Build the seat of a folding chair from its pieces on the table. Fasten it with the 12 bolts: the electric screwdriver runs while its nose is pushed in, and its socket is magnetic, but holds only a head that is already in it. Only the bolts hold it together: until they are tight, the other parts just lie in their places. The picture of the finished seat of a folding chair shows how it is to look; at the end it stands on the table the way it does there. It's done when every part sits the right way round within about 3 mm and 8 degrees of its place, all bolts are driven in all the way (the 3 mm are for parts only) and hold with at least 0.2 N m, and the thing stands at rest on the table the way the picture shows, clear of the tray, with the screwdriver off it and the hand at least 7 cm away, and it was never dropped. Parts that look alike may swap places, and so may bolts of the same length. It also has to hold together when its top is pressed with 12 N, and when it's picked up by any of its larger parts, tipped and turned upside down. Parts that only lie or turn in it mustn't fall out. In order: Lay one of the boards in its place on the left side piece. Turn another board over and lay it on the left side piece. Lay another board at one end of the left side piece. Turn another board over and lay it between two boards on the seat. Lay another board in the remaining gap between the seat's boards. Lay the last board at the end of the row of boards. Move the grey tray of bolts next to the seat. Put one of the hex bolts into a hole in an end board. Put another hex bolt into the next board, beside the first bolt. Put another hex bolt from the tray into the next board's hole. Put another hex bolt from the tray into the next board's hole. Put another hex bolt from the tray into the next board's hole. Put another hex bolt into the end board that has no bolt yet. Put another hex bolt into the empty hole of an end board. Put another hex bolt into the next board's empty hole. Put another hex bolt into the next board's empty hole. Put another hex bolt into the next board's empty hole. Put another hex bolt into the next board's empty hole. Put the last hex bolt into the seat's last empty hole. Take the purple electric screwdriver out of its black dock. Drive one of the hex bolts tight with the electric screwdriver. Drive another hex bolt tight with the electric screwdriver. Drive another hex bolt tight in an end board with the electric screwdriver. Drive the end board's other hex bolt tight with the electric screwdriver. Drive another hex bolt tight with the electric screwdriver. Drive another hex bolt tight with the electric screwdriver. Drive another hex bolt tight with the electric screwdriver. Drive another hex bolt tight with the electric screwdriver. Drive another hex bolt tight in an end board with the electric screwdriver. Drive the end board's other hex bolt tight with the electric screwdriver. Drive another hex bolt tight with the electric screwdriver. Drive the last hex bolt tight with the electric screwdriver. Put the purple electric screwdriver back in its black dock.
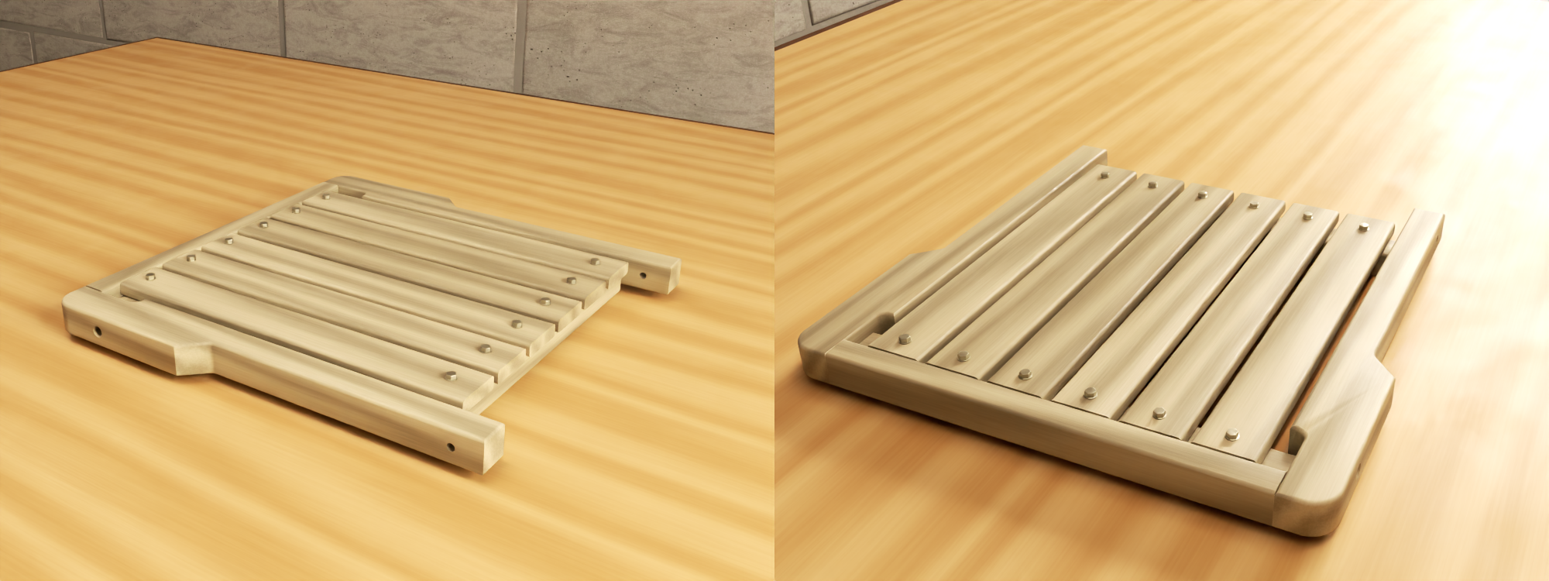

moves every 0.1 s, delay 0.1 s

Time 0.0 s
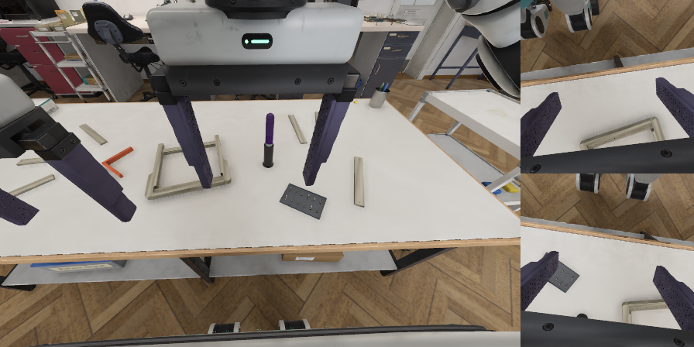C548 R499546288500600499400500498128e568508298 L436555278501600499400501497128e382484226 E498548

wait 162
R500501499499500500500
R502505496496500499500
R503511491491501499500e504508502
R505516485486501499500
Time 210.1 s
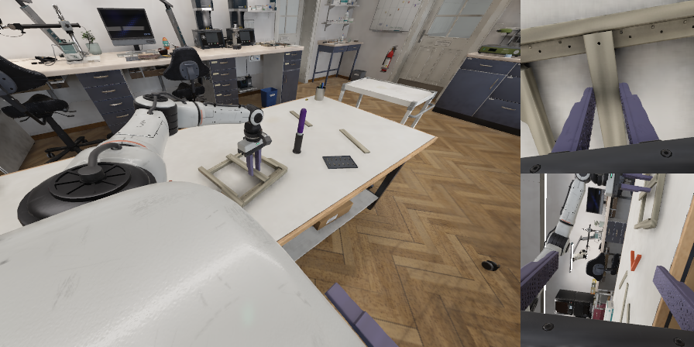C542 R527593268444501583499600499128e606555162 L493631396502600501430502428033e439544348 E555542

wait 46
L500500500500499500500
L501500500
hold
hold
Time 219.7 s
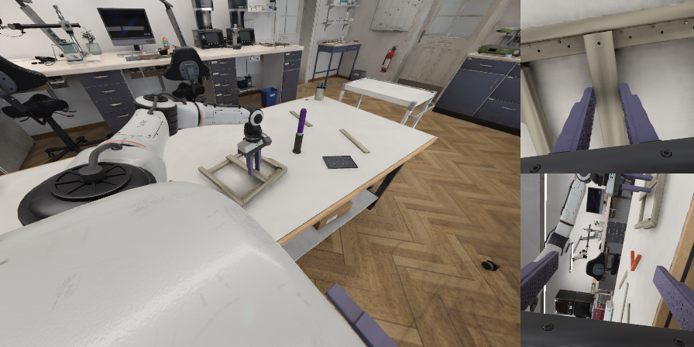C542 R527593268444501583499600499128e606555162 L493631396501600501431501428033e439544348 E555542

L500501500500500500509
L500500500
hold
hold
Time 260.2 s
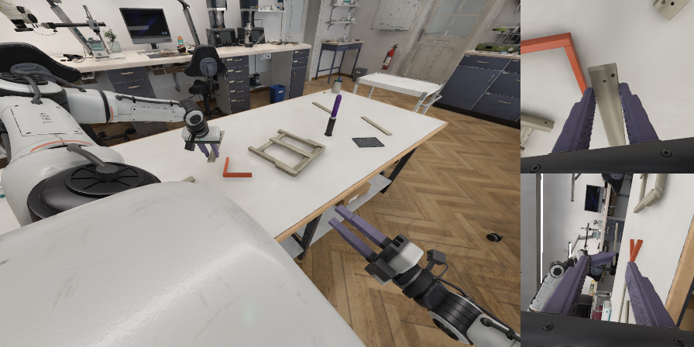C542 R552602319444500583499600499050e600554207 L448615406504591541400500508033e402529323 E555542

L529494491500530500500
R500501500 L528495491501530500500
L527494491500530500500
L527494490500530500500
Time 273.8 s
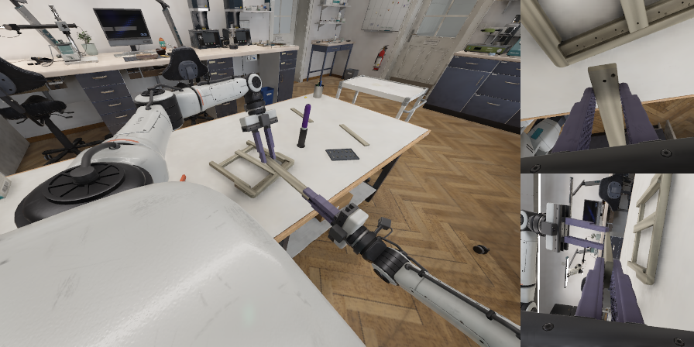C542 R536604342444500583499600499009e585561226 L508602382523591466583500556033e441541349 E555542

hold
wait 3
R500500500500500500497
hold
hold
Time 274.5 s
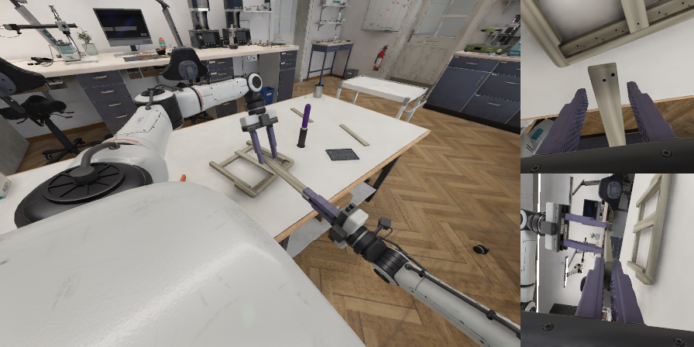C542 R536604342444500583499600499009e585561226 L508602382523591466583501556054e441541349 E555542

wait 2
L500495499501500501500
L501485497504500502500
L503482494509500506500
L507488490516500512500
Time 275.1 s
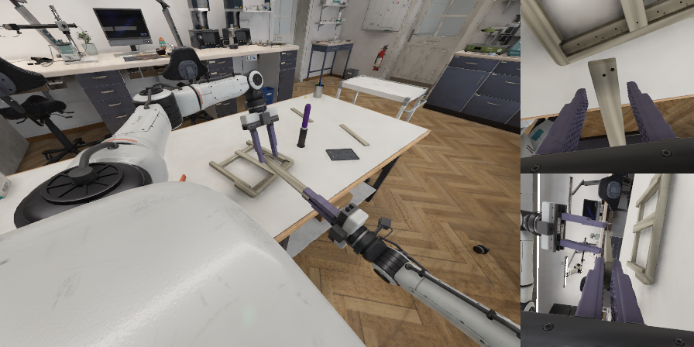C542 R536604342444501583499600499009e585561226 L508599381521592468583500556054e440540349 E555542

R500500500497500504500 L508494490519500513500
R500500500493500511500 L506497492515500510500
R500500500488500518500 L503499494510500507500
R500500500482500525500e499493505 L503500496507500505500
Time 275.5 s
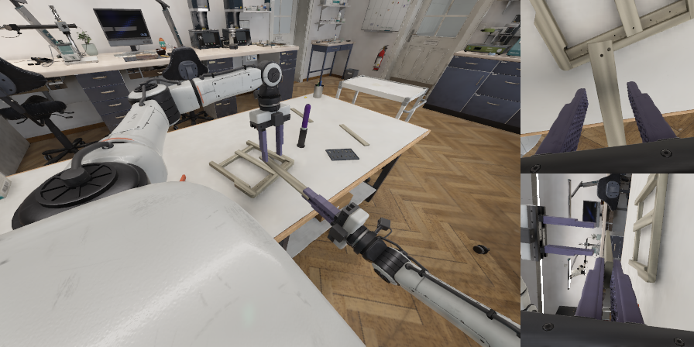C542 R536604342444500583492599494009e585561226 L511596377505600492583500556054e440539349 E555542

R500499500479500531500 L502500498504500504500
R500500500477500533500e500500501 L501500499502500502500
R500500500476500534500 L501500499501500501500
R500500500476500535500
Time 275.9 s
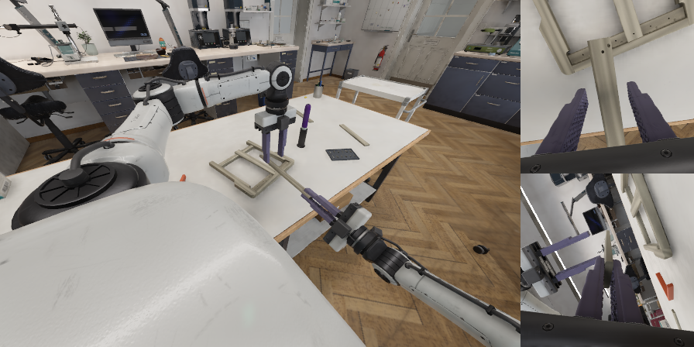C542 R536604341444501583451580465009e585559227 L512596376499600500583501556054e442538349 E555542

R500500500477500535500
R500500500477500534500
R500500500476500534500e501503498
R500500500476500535500
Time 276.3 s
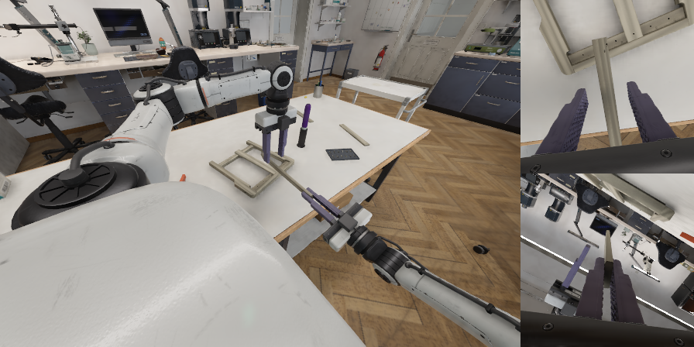C542 R536604341443501582421528445009e585558228 L512595376499600500583501556054e442538349 E555542

R500500500476500535500
R499499500476500534500e500500500
R500499500476500534500
R501500500476500535500e500502500
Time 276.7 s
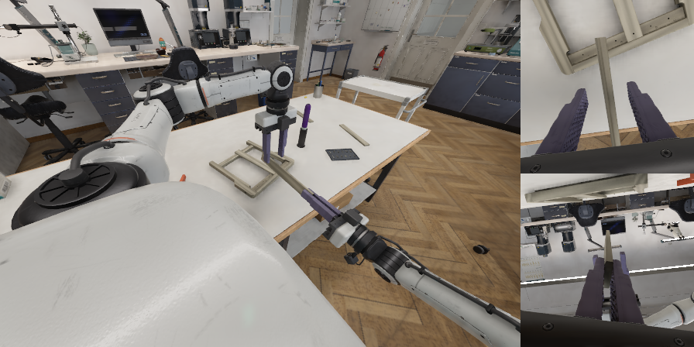C542 R536604341442502582423465447009e585559227 L512596376499600500583501556054e442538349 E555542

R500500500477500535500
R500500500477500535500
R500499500477500534500e500501500
R500500500477500532500
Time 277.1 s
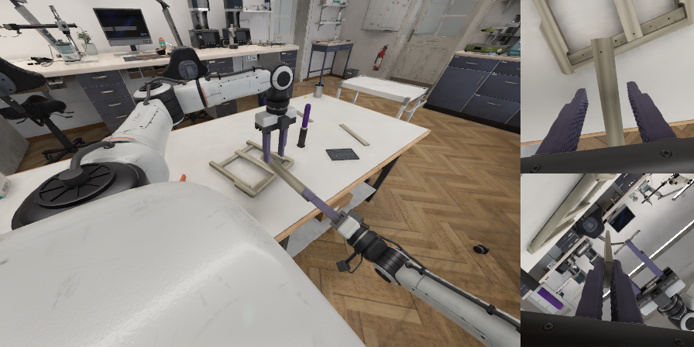C542 R536603341442501581456415469009e585559227 L512595376499600500583501556054e442538349 E555542

R500500500480500528500
R499499500486500522500e500503499
R500500500491500514500
hold
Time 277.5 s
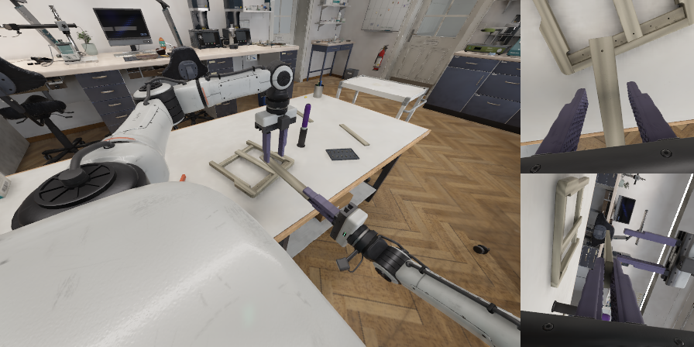C542 R536603342442500581496400497009e585559227 L512595376499600500583501556054e442538349 E555542

R500499500
hold
hold
hold
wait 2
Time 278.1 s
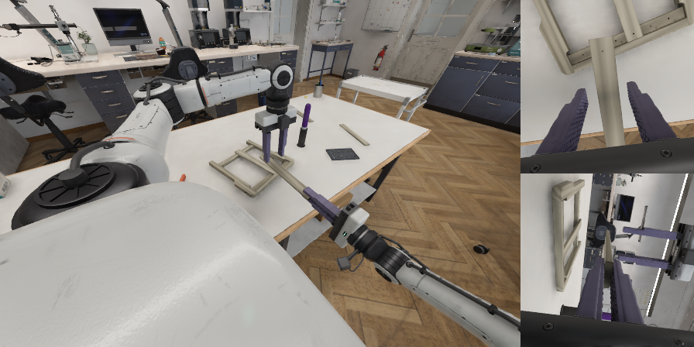C542 R536603341442500581501400501009e585558227 L512595376499600500583501556054e442538349 E555542

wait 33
L500502499500500500492
L501509498500501500500
L502514498
L502513498
L501510498500501500500
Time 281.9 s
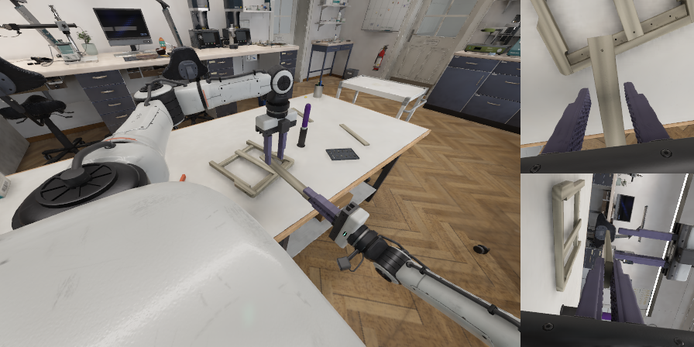C542 R536603341442500581501400501009e585558227 L513598375499600500583501556046e442539349 E555542

L501507498
L501505499
L501504500
L500502500
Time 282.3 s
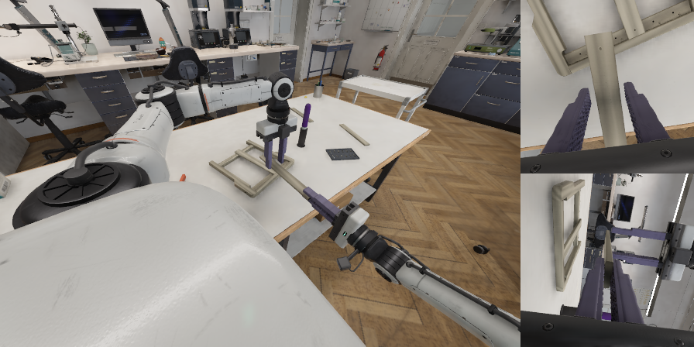C542 R536603341442500581501400501009e585558227 L513602375499600500583501555046e442540349 E555542

hold
hold
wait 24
L500501500
L500502500
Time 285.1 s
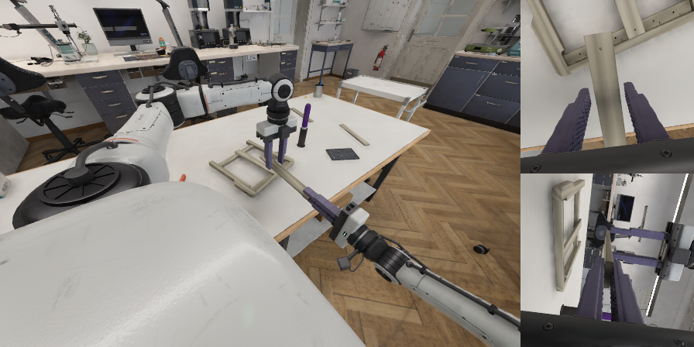C542 R536603341442500581501400501009e585558227 L513602375499600500583501555046e442540349 E555542

hold
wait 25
L500500500500500500494
hold
hold
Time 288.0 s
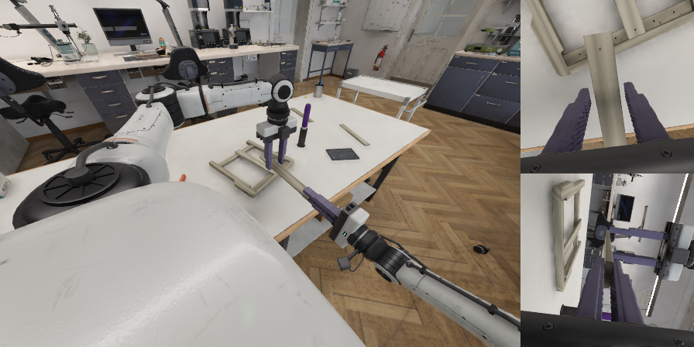C542 R536603341442500581501400501009e585558227 L513603375499600500583501555046e442540349 E555542

L500500500500500500494
hold
L500500500500500500494
hold
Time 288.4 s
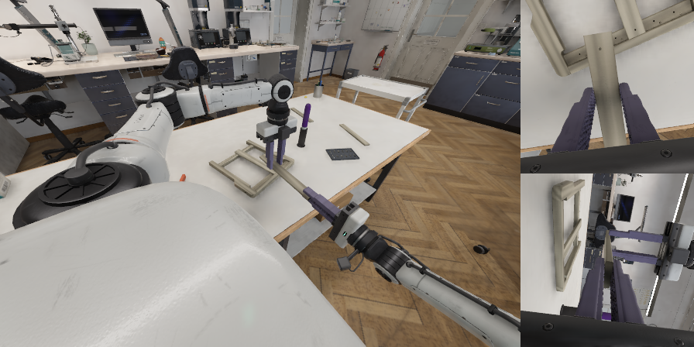C542 R536603341442500581501400501009e585558227 L513603375499600500583501555033e442540349 E555542

L500500500500500500494
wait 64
R500500500500500500537
hold
hold
hold
hold
hold
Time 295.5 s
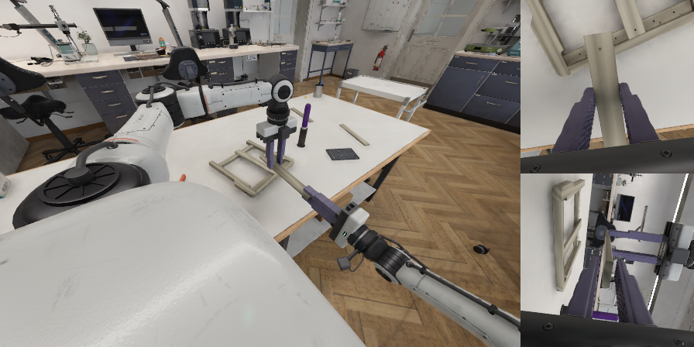C542 R536603342442500581501400501033e585558227 L513603375499600500583501555033e442540349 E555542

hold
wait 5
R501500498
R506500491
R513500482
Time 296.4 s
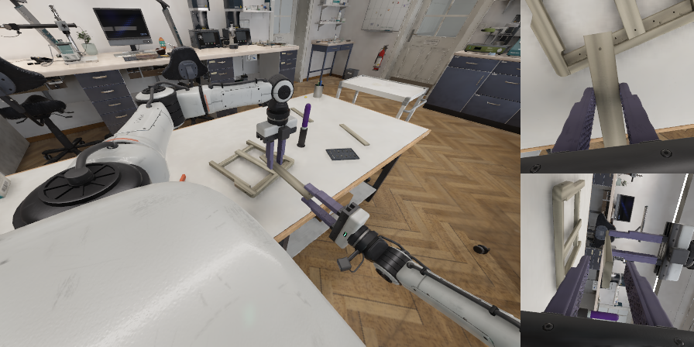C542 R536603341442500581501400501046e585558227 L513603375499600500583501555033e442540349 E555542

R520500473
R523500467
R525500464
R525500462 L498501501
